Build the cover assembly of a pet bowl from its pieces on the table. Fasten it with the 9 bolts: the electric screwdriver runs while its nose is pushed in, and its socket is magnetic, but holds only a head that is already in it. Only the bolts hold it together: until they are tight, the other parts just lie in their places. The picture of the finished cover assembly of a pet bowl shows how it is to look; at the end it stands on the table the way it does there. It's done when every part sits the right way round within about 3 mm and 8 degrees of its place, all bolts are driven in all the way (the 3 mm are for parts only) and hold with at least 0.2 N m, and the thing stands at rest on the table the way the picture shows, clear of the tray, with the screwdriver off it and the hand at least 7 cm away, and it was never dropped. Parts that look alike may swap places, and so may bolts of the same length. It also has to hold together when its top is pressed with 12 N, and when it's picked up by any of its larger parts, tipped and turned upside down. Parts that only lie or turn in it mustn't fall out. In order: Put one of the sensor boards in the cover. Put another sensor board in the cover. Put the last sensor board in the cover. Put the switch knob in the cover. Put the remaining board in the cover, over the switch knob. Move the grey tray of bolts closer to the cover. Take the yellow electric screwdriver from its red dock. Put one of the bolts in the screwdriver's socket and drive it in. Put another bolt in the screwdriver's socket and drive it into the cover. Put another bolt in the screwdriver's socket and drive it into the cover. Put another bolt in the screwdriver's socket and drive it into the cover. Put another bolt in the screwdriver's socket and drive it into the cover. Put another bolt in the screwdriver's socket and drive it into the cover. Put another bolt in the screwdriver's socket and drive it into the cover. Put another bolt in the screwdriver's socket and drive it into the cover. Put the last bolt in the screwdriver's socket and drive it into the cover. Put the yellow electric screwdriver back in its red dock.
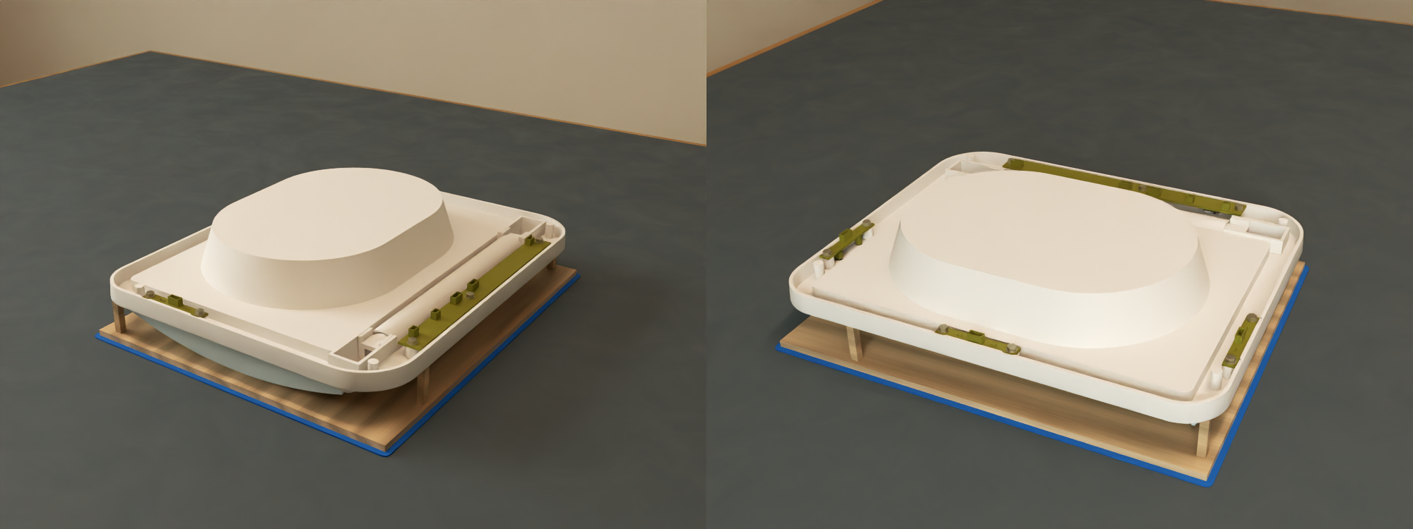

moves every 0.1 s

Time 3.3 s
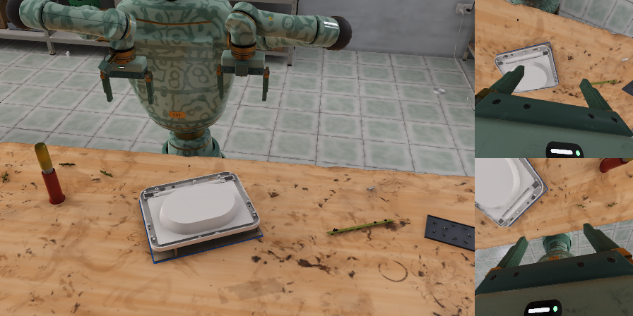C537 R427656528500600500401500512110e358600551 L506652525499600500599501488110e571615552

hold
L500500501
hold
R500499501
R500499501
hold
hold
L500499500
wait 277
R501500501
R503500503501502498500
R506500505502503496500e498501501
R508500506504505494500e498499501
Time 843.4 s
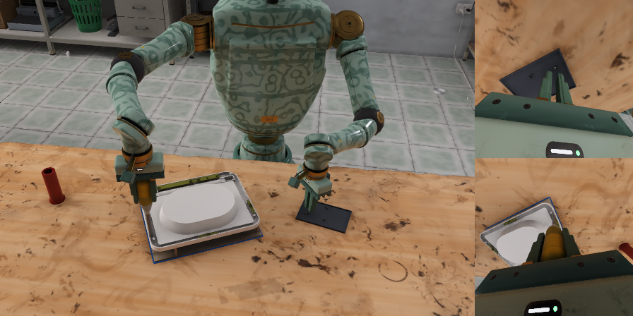C537 R445688458500600500401500487033e428631528 L557726492500600499455500589010e605684545

hold
hold
hold
hold
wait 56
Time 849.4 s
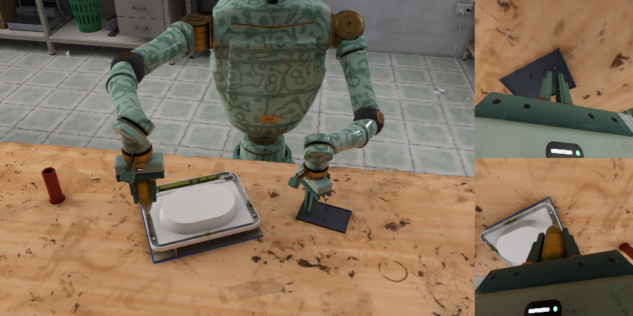C537 R445688458500600500401500487033e428631528 L557726492500600499455500589010e605684545

hold
hold
hold
hold
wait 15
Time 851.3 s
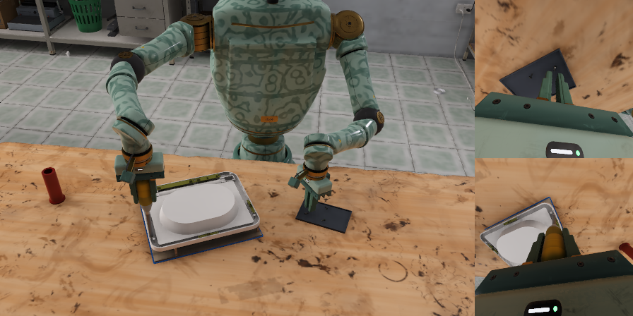C537 R445688458500600500401500487033e428631528 L557726492500600499455500589010e605684545

hold
hold
hold
hold
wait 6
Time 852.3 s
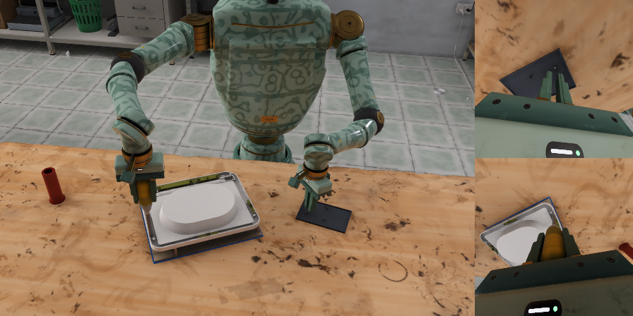C537 R445688458500600500401500487033e428631528 L557726492500600499455500589010e605684545

L500502501500499500500
L500504501500497500500
L500506501500496500500
L500508502500496500500
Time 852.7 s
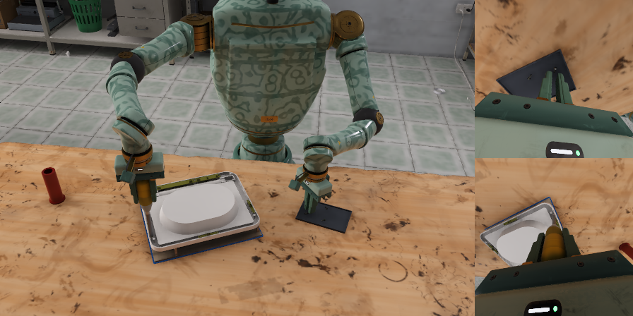C537 R445688458500600500401500487033e428631528 L557729493500600500451500587010e605684546

L500507502500497500500
L500505501
L500503500
L500502501
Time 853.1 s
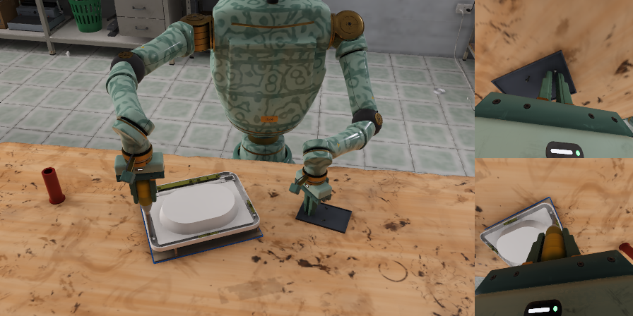C537 R445688458500600500401500487033e428631528 L557731493500600500450500586010e604685547

L500501501
hold
hold
L500500500500500500490
hold
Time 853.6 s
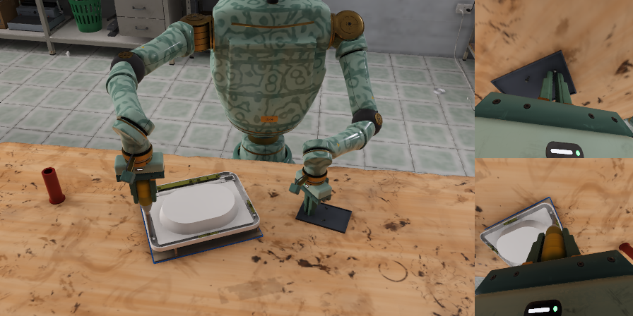C537 R445688458500600500401500487033e428631528 L557731493500600500450500586002e604685547

hold
hold
hold
hold
hold
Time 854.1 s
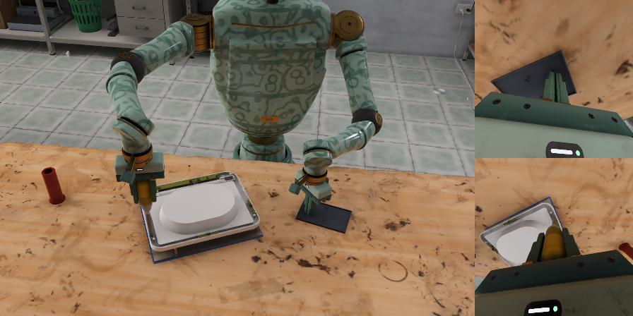C537 R445688458500600500401500487033e428631528 L557731493500600500450500586002e604685547

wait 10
R500498501 L500499501
R500497501 L501496501500499500500
R500495501 L501492500500496501500
R500492501 L500490500500491501500
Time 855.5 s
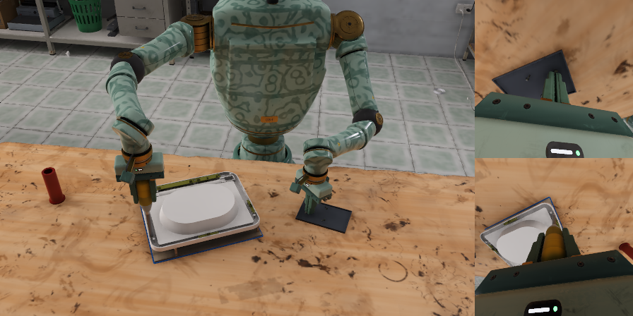C537 R445688458500600500401500487033e428631528 L557730493500600500447500585002e605685546

R501489501 L499491501501484502500
R502488501 L498493501502477503500
R505484502500500499500 L497495500503473503500
R510478506499500497500 L498496500503471503500
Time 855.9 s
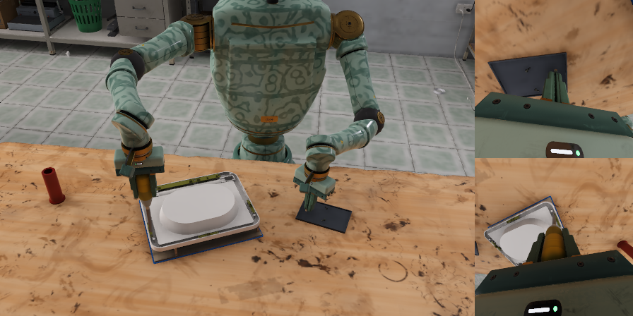C537 R446682459501600500401501487033e428629528 L556727493496600502423496564002e605684545

R518471510499500495500 L498496501503471503500e500501501
R526467514499500493500 L498497501504471503500
R532467517499500492500 L497498501504471503500
R537471518500500492500 L498497500504471503500
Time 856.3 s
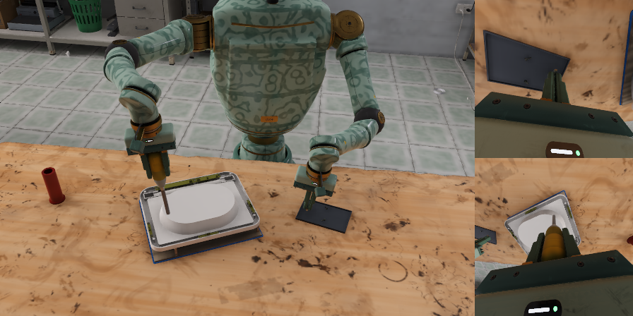C537 R455671463509600498401508487033e424623531 L555726493490599504405490529002e606684546

R540477519500500491500 L498497500505471503500
R542482520499500491500 L498497499506471503500
R543487522499500491500 L498498499506471502500
R544492522500500491500 L497498499506471502500e499502501
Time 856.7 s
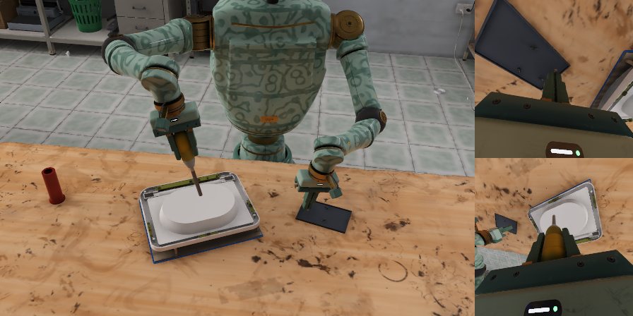C537 R475662472522597497403522486033e422621533 L554725492483598507404485478002e607683545

R546498522500500491500e499500500 L497498500506471502500
R548503523499499491500 L498498500507472502500e501500501
R547509522499499491500 L498498499508472502500
R546511522499500491500 L497497499508471502500
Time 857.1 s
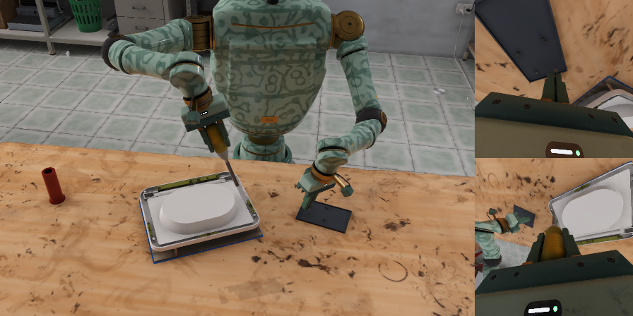C537 R495663482535594495407534485033e423621533 L553724492477597508423487438002e607683545

R543518520499500491500 L497500501508472501500
R542522515499500491500 L498498499508472501500
R537525513500500492500 L497498499509472502500
R530524510499500493500 L497498500510472502500
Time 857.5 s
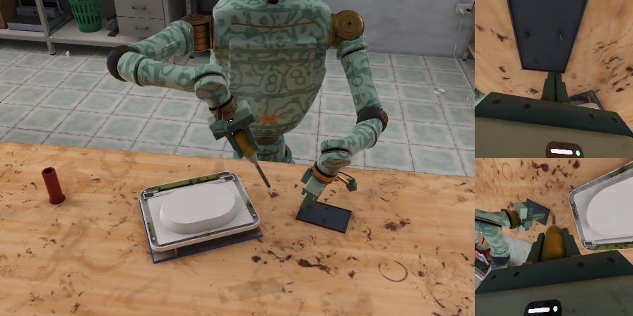C537 R513673489545589495412544485033e426629530 L551724491471595510457496410002e608683545

R523521507499500495500 L497498500510472501500
R516516504 L497498499510472501500e499502501
R509511501500500499500 L497499499511473502500
R505507500 L497499500511473502500
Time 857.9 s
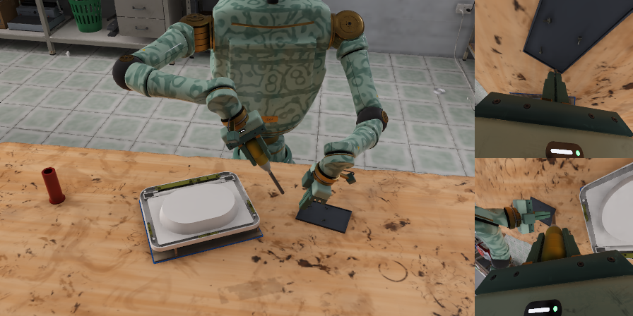C537 R520680490549587494414548485033e429634528 L550723491464593511498511401002e608683546

R502504500 L497498500511473501500
L497499500512473501500
L497499499513473501500
L497498499513473501500
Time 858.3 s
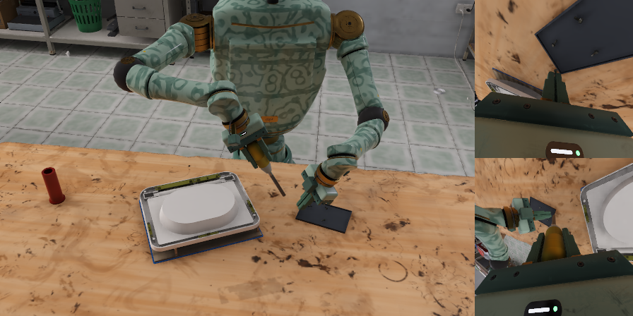C537 R521682490549587494414548485033e430635528 L549723490458590512538529412002e609683546

L497498500513474501500
L497498500513474501500
L497497500514474501500
L497497500514475501500e500502502
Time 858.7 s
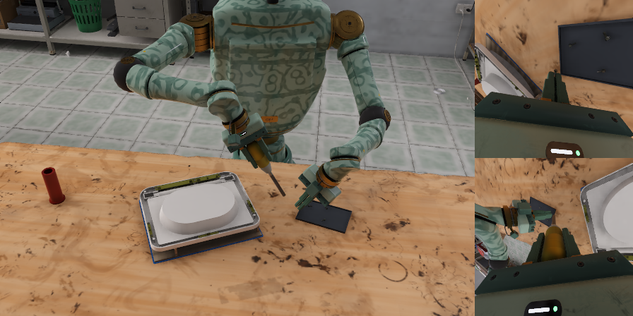C537 R521682490549587494414548485033e430635528 L547722490452587512568545442002e610683546

L497498500514475501500
L497499500515475501500
L497499500516475501500
L497498500516475501500
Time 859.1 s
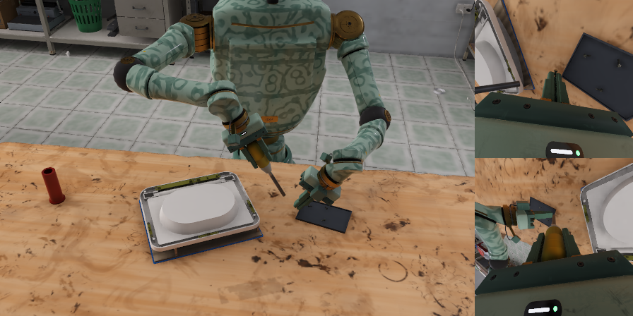C537 R521682490549587494414548485033e430635528 L546722489446583512582555483002e610683546

L497497500516475501500
L497497500516476501500
L497498499517476501500
L497498499517476501500
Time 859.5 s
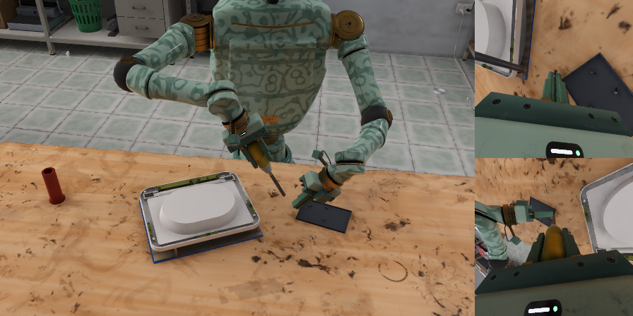C537 R521682490549587494414548485033e430635528 L545721489441580511579555529002e612683546

L497497499517476501500
L497497499518477501500
L497497499519477501500
L497497500519477502500e500502502
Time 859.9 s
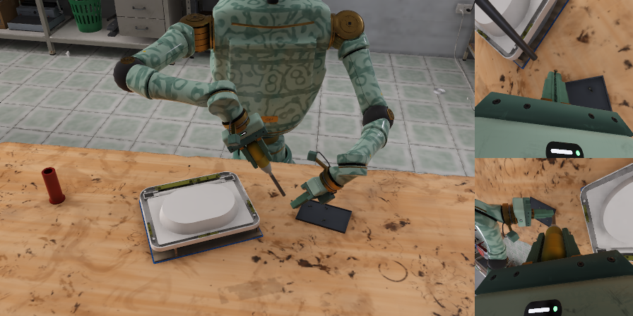C537 R521682490549587494414548485033e430635528 L543720488436576511560542568002e613682546

L497497500518477501500
L497497500519478501500
L497496500519479501500
L497496500518480502500
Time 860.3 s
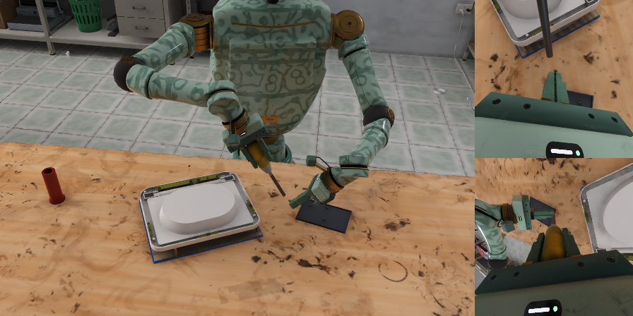C537 R521682490549587494414548485033e430635528 L542719488431571509532518593002e613682547

L496494500516483502500
L495492500512488501500
L495492501507493500500
L497493501
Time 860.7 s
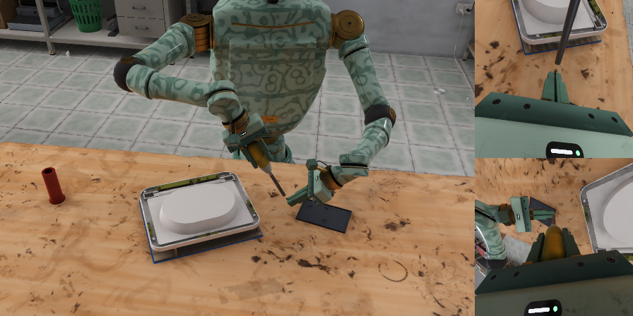C537 R521682490549587494414548485033e430635528 L540716488428569509512501599002e614682547

L498495501500499500500
L499497501
hold
L500499501
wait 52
R501500501
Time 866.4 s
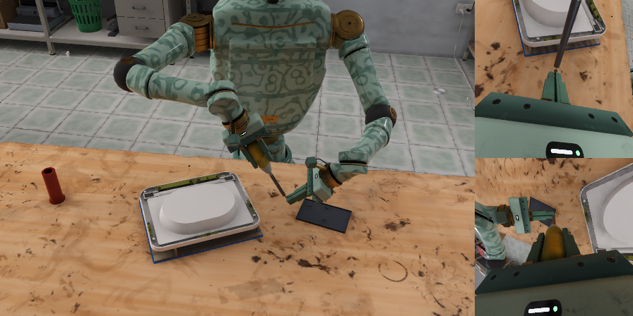C537 R521682490549587494414548485033e430635528 L540715488428569508512500599002e615681546

R502501501500500499500
R502500501
R501500501
R501500501
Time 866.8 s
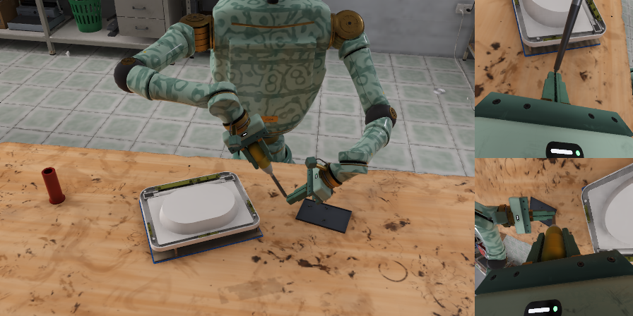C537 R521683490550586494414549485033e430635527 L540715488428569508512500599002e615681546

R501501501
R501500501
R501500501
R502501501
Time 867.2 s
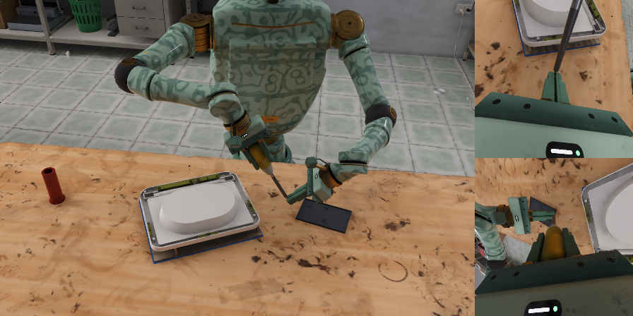C537 R522683490550586494414549485033e430636527 L540715488428569508512500599002e615681547

R502502501
R502502501
R502503501
R503504501
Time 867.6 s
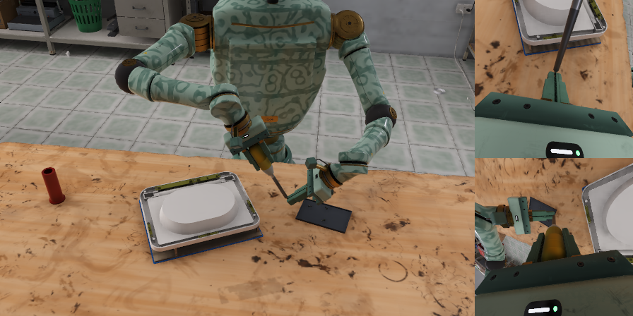C537 R522684490550586494414549485033e431636527 L540716488428569508512500599002e615681547

R503504501
hold
R502503501
hold
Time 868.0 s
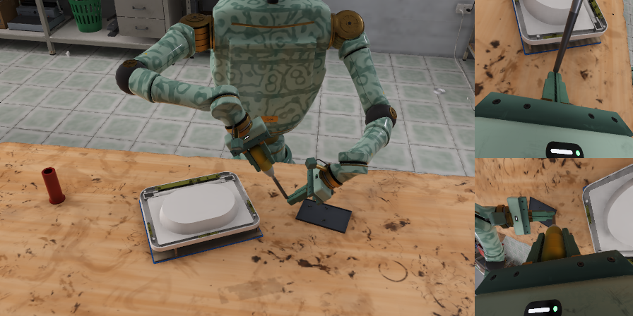C537 R523685490550586494414549485033e431637527 L540716488429570508512500599002e615681547

R502502500
hold
hold
R501502501
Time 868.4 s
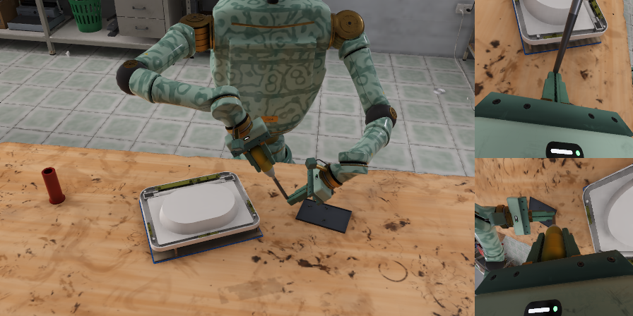C537 R523685490550586494414549485033e431637527 L540716488429570508511500599002e615681547

hold
R500500501
R499498501
R499498501
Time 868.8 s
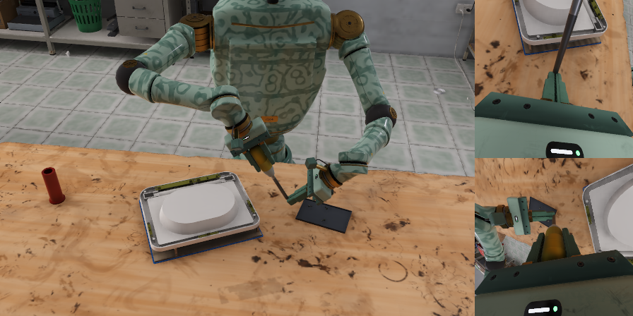C537 R523685490550586494414549485033e431637527 L540716488428569508512500599001e615681547

hold
R500499501
hold
hold
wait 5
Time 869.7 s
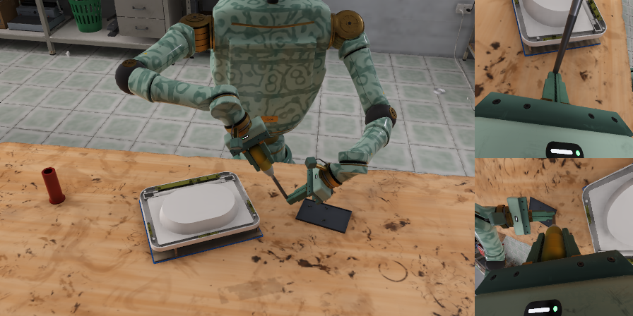C537 R522684490550586494414549485033e431636527 L540715488428569508512500599001e614681546

R500498501 L500499501500500500514
L500499501500500500510
R500498500
hold
